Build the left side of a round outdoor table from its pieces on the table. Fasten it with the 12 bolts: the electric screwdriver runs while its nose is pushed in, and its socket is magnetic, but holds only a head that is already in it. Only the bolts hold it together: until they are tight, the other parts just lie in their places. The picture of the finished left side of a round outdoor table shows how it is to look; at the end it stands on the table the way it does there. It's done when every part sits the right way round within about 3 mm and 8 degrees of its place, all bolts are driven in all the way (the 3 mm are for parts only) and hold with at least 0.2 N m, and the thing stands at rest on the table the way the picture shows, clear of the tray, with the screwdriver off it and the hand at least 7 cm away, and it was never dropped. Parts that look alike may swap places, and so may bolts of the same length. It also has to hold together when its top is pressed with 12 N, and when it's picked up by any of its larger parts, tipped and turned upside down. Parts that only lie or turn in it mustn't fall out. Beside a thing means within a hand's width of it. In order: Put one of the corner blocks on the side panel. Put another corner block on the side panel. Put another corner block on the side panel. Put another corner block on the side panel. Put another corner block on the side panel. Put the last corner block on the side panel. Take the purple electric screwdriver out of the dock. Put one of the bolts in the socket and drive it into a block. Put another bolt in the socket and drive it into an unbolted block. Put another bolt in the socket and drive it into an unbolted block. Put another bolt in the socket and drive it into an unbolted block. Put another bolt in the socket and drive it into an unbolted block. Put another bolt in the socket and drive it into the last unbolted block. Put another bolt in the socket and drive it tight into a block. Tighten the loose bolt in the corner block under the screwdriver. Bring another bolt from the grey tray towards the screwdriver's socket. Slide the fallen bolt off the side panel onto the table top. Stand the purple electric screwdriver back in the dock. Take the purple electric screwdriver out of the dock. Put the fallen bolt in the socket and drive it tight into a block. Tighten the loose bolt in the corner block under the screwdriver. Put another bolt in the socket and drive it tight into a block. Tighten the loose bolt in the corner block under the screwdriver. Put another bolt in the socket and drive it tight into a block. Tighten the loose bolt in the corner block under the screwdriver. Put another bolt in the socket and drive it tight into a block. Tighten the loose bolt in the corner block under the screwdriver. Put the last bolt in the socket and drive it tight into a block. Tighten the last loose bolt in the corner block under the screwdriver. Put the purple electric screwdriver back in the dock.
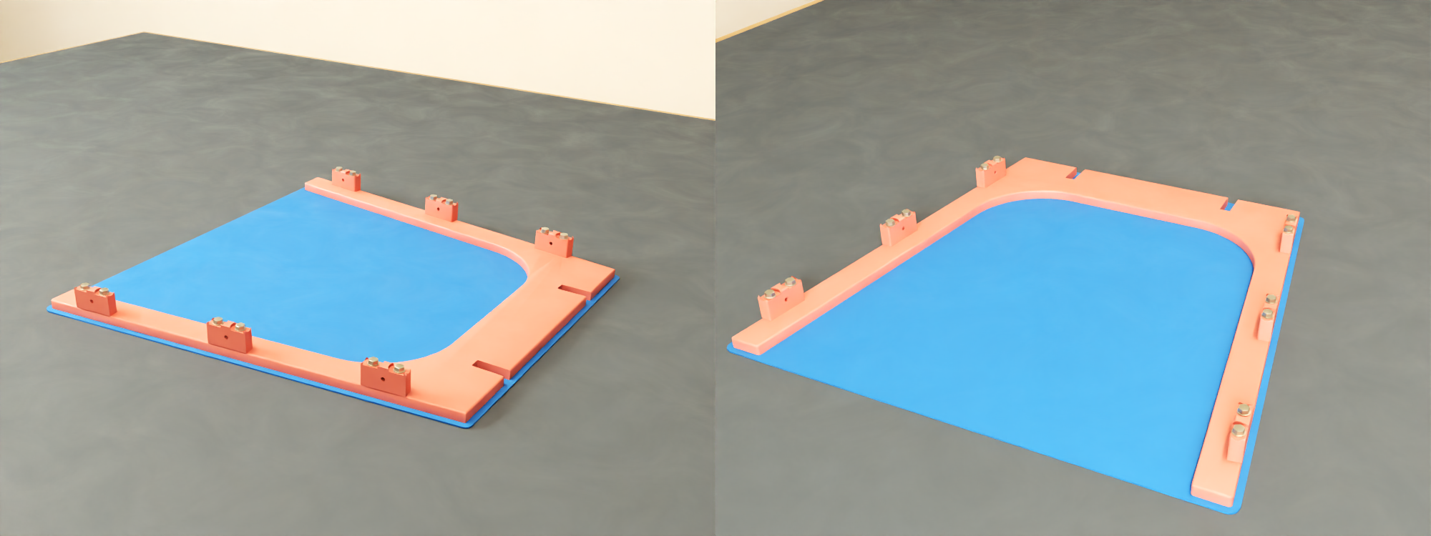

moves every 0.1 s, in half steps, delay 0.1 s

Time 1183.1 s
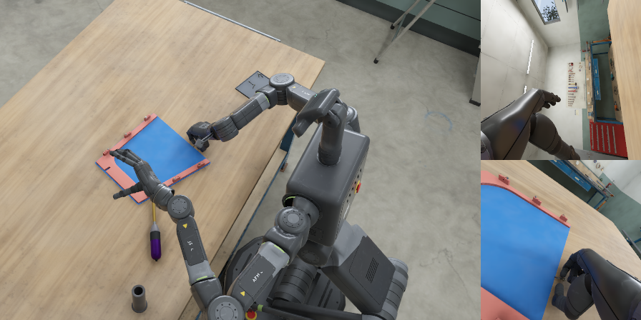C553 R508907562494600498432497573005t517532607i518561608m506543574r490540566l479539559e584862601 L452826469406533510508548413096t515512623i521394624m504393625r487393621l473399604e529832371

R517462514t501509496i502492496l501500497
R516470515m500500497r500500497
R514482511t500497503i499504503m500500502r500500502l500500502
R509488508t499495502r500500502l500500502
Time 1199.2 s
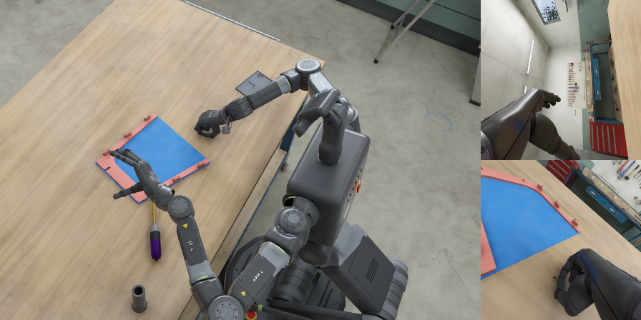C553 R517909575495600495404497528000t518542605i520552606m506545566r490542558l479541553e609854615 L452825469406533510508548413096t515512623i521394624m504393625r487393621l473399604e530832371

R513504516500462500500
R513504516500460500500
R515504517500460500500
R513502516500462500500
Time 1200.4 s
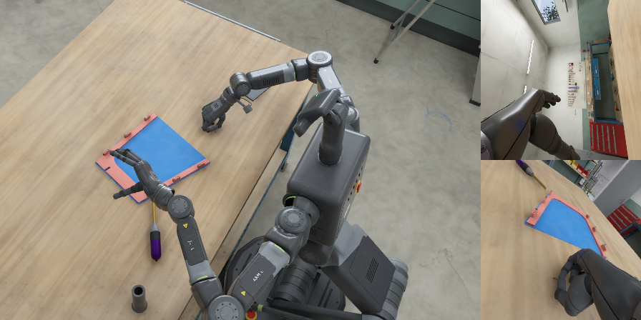C553 R523909582500600493411497454000t518542605i520552606m506545566r490542558l479541553e617847618 L452826469406533510508548413096t515512623i521394624m504393625r487393621l473399604e529832371

R511500514498460499500
R511500514500460500500
R513500513499460502500
R513498513499462502500
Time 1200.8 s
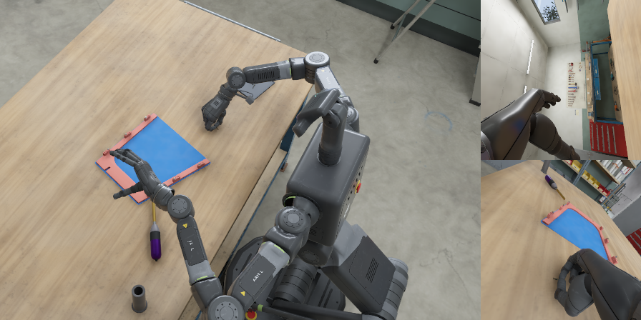C553 R525909585502600493429497429000t517542605i520552606m506545566r490542558l479541553e614848617 L452826469406533510508548413096t515512623i521394624m504393625r487393621l473399604e529832371

R513498513500460500500
R511498514500460500500t501501500i500499501
R510498513500462500500
R511498512500462500500
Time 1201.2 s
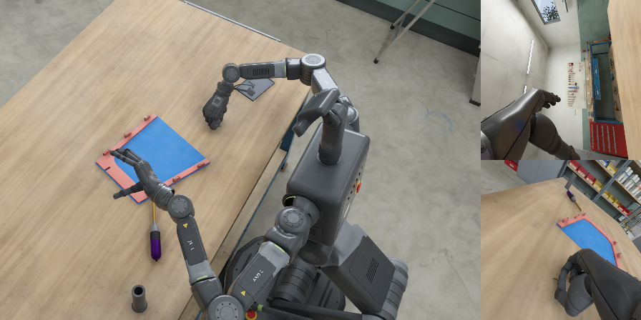C553 R527909588503600494451496413000t517542605i520552606m506545566r490542558l479541553e610850616 L452826469406533510508548413096t515512623i521394624m504393625r487393621l473399604e529832371

R514500511500462500500t500502499i500499500e469496493
R514500511500460500500i500498500
R513500513501462498500
R511500512501462498500
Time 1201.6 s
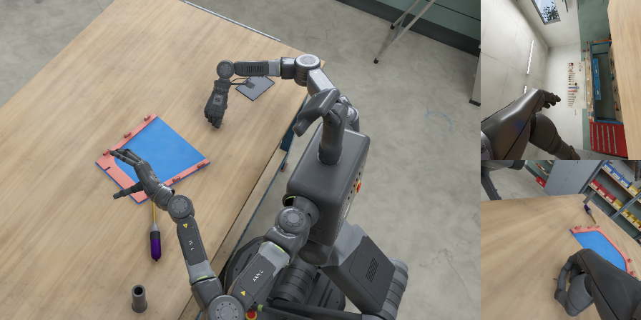C553 R529909590504600494476496403000t517542605i520552606m506545566r490542558l479541553e605850615 L452825469406533510508548413096t515512623i521394624m504393625r487393621l473399604e530832371

R510500513501462498500t501503499
R511500514500462500500
R511500512500468500500
R510502510500474500500
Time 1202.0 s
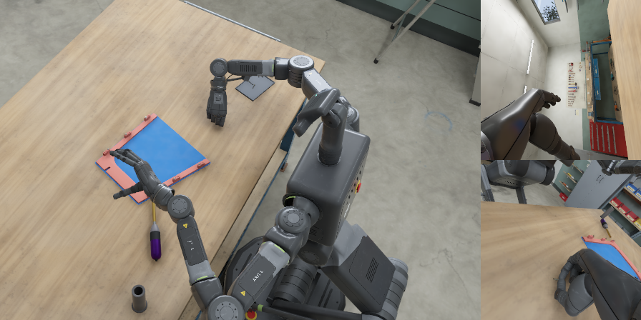C553 R531909593506600496502496400000t517542606i519552607m506545566r490542558l479541553e599850613 L452826469406533510508548413096t515512623i521394624m504393625r487393621l473399604e530832371

R506502505501482498500
R505502504501490498500
R505500504
R505500504500498500500
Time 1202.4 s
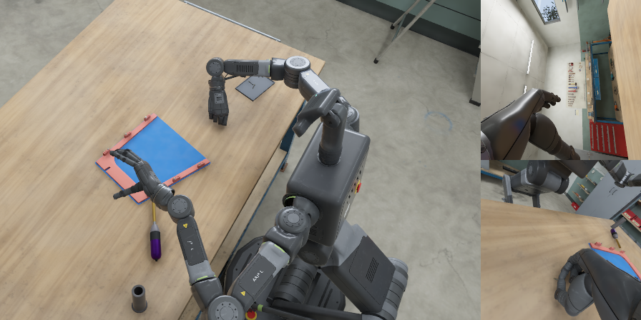C553 R532909594506600497516496401000t517542606i519552607m506545566r490542558l479541553e596850611 L452826469406533510508548413096t515512623i521394624m504393625r487393621l473399604e530832371

hold
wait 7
Ri501497499
Rt500501499i500499499
R501498498t499500500i499500500
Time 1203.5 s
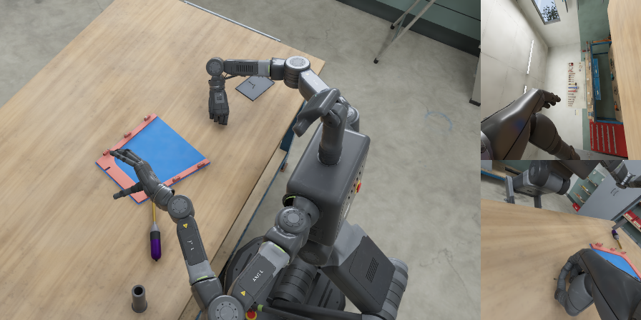C553 R533909594506600497517496402000t517542606i519552607m506545566r490542558l479541553e596850611 L452826469406533510508548413096t515512623i521394624m504393625r487393621l473399604e530832371

R500496500t500499500i500501500
R500494500t500498500i500502500
R500492500t501499500i500501500
Rt500497500i499503500m500500501r500500501l500500501
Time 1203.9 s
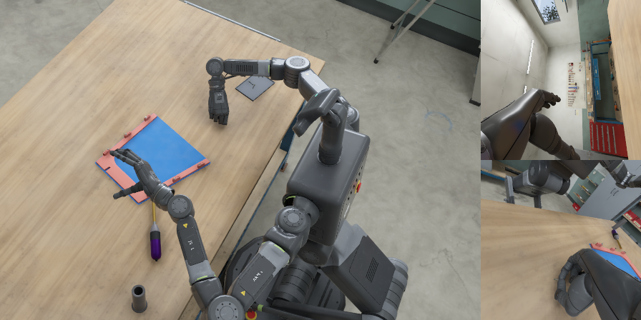C553 R532908594506600497517496401000t517541606i519553607m506545566r490542558l479541553e596850611 L452826469406533510508548413096t515512623i521394624m504393625r487393621l473399604e530832371

R502494501t500495501i499506501m500500502r500499504l500499503
Rm500501504r500499505l500499504
Rm500499506r500499505l500499504
Rt501498500r500499504l500499503
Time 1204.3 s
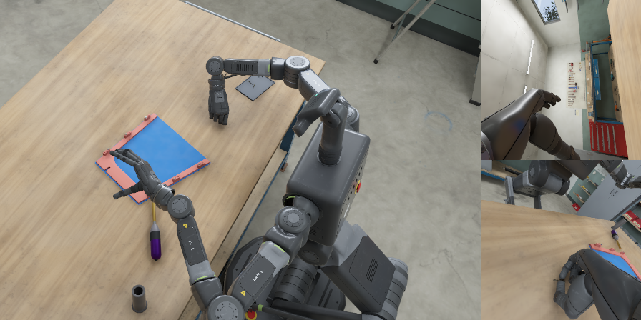C553 R532908595506600497517496401000t517537606i519557607m506545567r490541561l479540555e596850611 L452826469406533510508548413096t515512623i521394624m504393625r487393621l473399604e530832371

Rm500499504l500499502
hold
Rl500500501
R503494500m500500501
R501484498
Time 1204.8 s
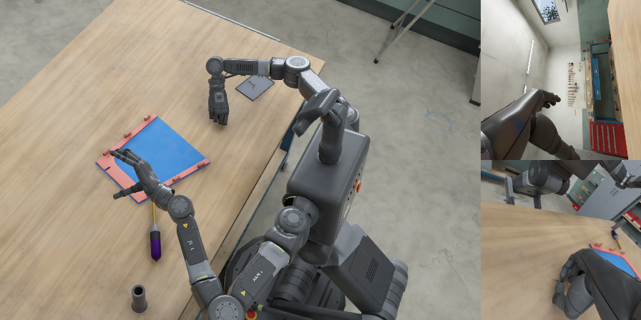C553 R532907595506600497517496401002t518534606i518559608m506544574r490540566l479539559e596850611 L452826469406533510508548413096t515512623i521394624m504393625r487393621l473399604e530832371

R498476499
R496472499
R491472498
R487472497e487484497
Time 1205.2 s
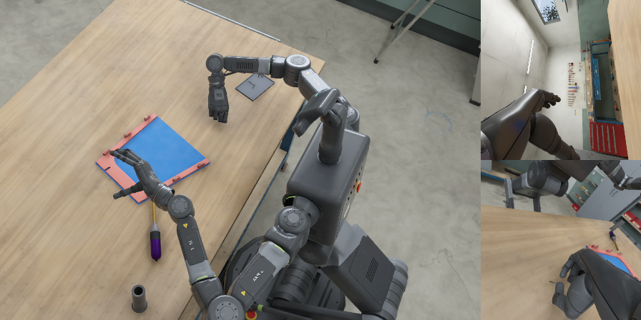C553 R532903594506600497517496401002t518534606i518559608m506543574r490540566l479539559e596848612 L452826469406533510508548413096t515512623i521394624m504393625r487393621l473399604e530832371

R487476497
R491482498
R496488499
hold
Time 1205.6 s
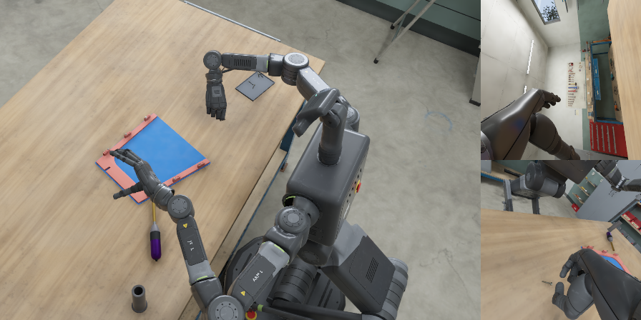C553 R529899594506600497517496401002t518534606i518559608m506543574r490540566l479539559e593846611 L452826469406533510508548413096t515512623i521394624m504393625r487393621l473399604e530832371

R500496500
hold
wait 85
R503494500500504500500 L504500498503498497500t500495501i500505501m500506500r500506500l500505503
R503488500498512499500 L507506498505496491500t500489501i500511501m500511500r500512500
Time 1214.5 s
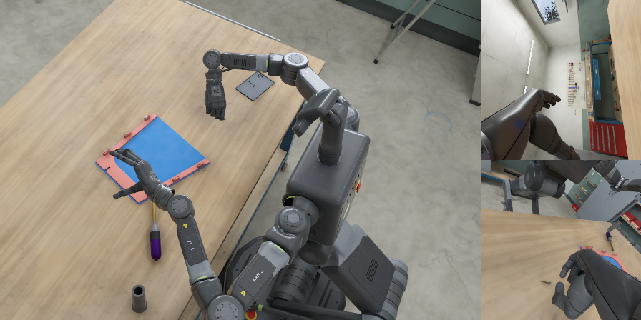C553 R529899594506600497517496401002t518534606i518559608m506543574r490540566l479539559e593846611 L452826469406533510508548413096t515512623i521394624m504393625r487393621l473399604e530832371

R506480499497522497500 L513516497510494482500t500493502i500504501m500504500r500506500l499502501
R510474500497532495500 L517526495516492474500t500483502i500508501m500505500r500506500l500502501
R514464501495544493500 L521536494522488464500t501471501i499514502m500509500
R517454501494554492500 L525544492528484453500t501463498i499521501m500512500
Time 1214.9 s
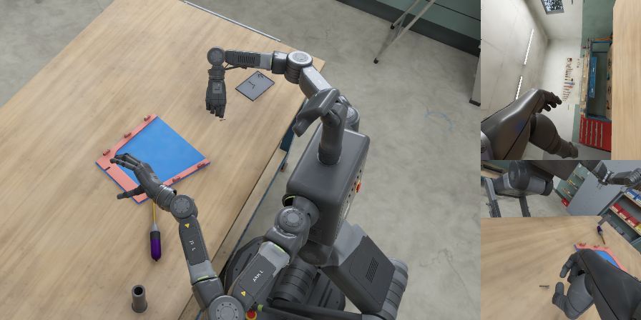C553 R530895594508599494499494400002t518534606i518559608m506543574r490540566l479539559e597845613 L455830468411545509519553418080t515498626i521404626m504402625r488403622l472403606e530832371

R518450500494560492500e568480524 L527550489532482448500t501472497m500510500
R520448501492564491500 L529556487533482447500t499521498i500491498m500497500
R520450501492566491500 L526558487531482446500t499531500
R520448501492566491500 L526558487531480446500
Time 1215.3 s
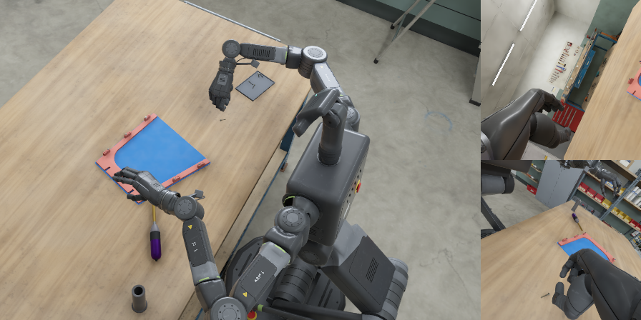C553 R533885594511598485459491409002t518534606i518559608m506543574r490540566l479539559e609842617 L460842466431571512548558434053t516480625i520415627m504410626r488405622l473404607e531832370

R518450500492564491500 L529560487527474447500
R518450500492564491500 L531568487523468449500
R520450498492564491500e570472503 L533574488516462451500
R521450499492564491500 L533578488508456455500
